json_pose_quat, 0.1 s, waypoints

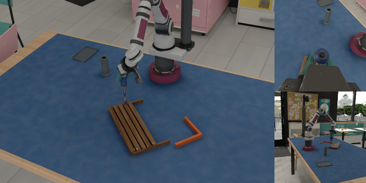R 315 -69 166, -31 -48 -82, -84 55 0, 30. Camera 1446 665 1130, -68 -40 -61, -46 88 -6
{"arm": {"position": [0.315, -0.069, 0.166], "rotation": [0.264, 0.453, -0.839, 0.144], "gripper": 0.030}}

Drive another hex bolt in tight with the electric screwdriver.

{"arm": {"position": [0.315, -0.069, 0.168], "rotation": [0.263, 0.454, -0.839, 0.144], "gripper": 0.001}}
